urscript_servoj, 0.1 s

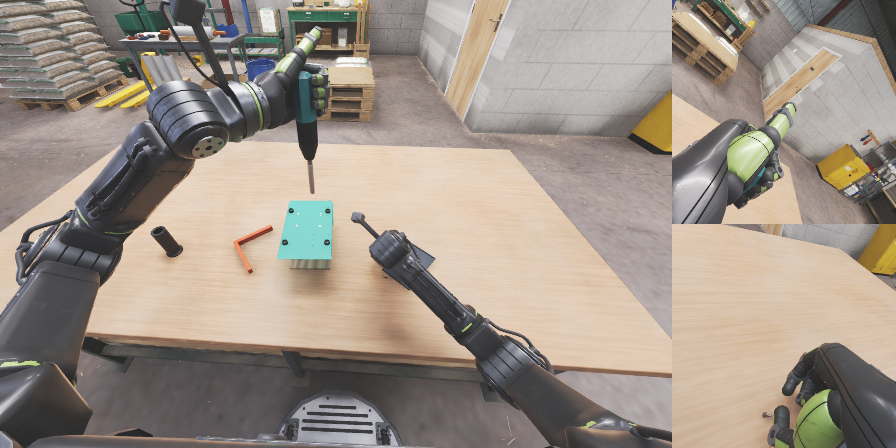R joints 29 17 -44 101 -4 -92 91, 527 -115 795, 21 22 -95, 72 -69 0, 4, tips 18 33 106, 18 61 108, 7 43 75, -10 40 66, -22 39 59. L joints 69 37 -43 121 46 -51 123, 501 3 1255, 17 -98 -6, -99 -17 1, 0, tips 65 -96 79, 22 -36 71, 5 -35 72, -11 -34 72, -29 -48 79. Torso joints 400. Base. Head 2 47. Camera 103 3 1369, 68 2 -73, 3 -100 0
servoj([0.5087, 0.3038, -0.7683, 1.7626, -0.0710, -1.6034, 1.5885]) # right
rq_move(244) # right
set_thumb([0.018, 0.033, 0.106]) # right
set_index([0.018, 0.061, 0.108]) # right
set_middle([0.007, 0.043, 0.075]) # right
set_ring([-0.010, 0.040, 0.066]) # right
set_little([-0.022, 0.039, 0.059]) # right
servoj([1.2008, 0.6507, -0.7590, 2.1043, 0.7994, -0.8845, 2.1465]) # left
rq_move(255) # left
set_thumb([0.065, -0.096, 0.079]) # left
set_index([0.022, -0.036, 0.071]) # left
set_middle([0.005, -0.035, 0.072]) # left
set_ring([-0.011, -0.034, 0.072]) # left
set_little([-0.029, -0.048, 0.079]) # left
set_torso([0.400])
set_base([0.000, 0.000, 0.0000])
set_head([0.0343, 0.8190])

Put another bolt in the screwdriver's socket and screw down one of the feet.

servoj([0.4955, 0.2496, -0.7566, 1.7435, -0.1557, -1.6743, 1.6897]) # right
set_little([-0.021, 0.039, 0.059]) # right
servoj([1.2093, 0.6518, -0.7615, 2.1028, 0.8082, -0.8912, 2.1416]) # left
set_index([0.022, -0.039, 0.065]) # left
set_middle([0.005, -0.038, 0.065]) # left
set_ring([-0.011, -0.035, 0.067]) # left
set_little([-0.029, -0.048, 0.077]) # left
set_base([0.000, 0.000, -0.0002])
set_head([0.0350, 0.8202])
